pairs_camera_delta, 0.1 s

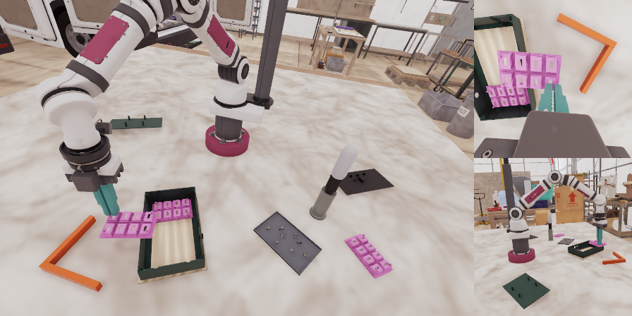R -267 109 464, -11 78 62, -99 -5 -11, 3. Camera 1258, 10 -78 -62

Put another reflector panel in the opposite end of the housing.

position x=+48 y=+18 z=-10 rotation rx=+0.9 ry=-4.5 rz=-4.3 grip=-3
